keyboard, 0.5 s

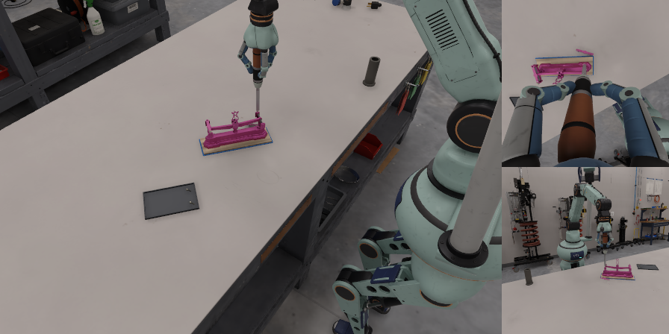R 23 604 956, -2 100 0, 96 2 -30, 22, tips 0 -25 144, 15 7 142, -14 7 142. Base. Camera 836, 0 73 69, 100 1 0

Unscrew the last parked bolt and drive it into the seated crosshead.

> a1 r2 x15
